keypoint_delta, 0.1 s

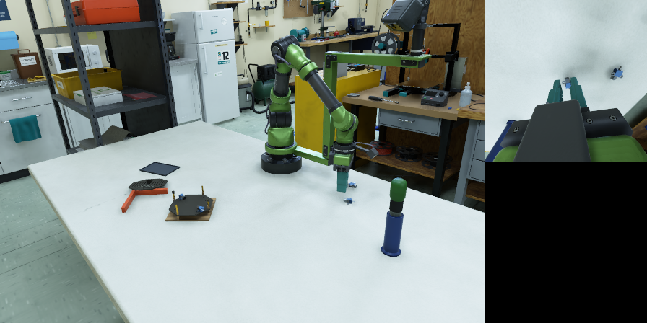R 294 533 1023, 0 100 0, 41 0 91, 20. Camera 590, -2 38 92, 100 6 0

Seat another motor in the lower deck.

R500504499501500500500500500
